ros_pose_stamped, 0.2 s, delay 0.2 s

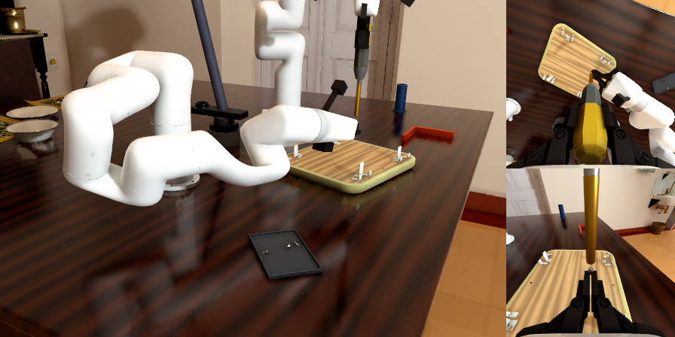R 433 -113 135, 25 94 -24, 97 -26 0, 2. L 439 -88 349, 0 0 -100, 26 -97 0, 31. Camera 766 -1201 454, -45 82 -35, 88 48 0
right_pose: {position: {x: 0.4326, y: -0.1131, z: 0.1346}, orientation: {x: -0.625, y: -0.480, z: -0.488, w: 0.374}}
right_gripper: {position: 0.0019}
left_pose: {position: {x: 0.4387, y: -0.0884, z: 0.3492}, orientation: {x: -0.992, y: -0.129, z: 0.002, w: 0.001}}
left_gripper: {position: 0.0314}

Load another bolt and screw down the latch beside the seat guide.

right_pose: {position: {x: 0.4327, y: -0.1129, z: 0.1346}, orientation: {x: -0.625, y: -0.480, z: -0.488, w: 0.374}}
right_gripper: {position: 0.0000}
left_pose: {position: {x: 0.4393, y: -0.0877, z: 0.3386}, orientation: {x: -0.992, y: -0.129, z: 0.002, w: 0.001}}
left_gripper: {position: 0.0000}
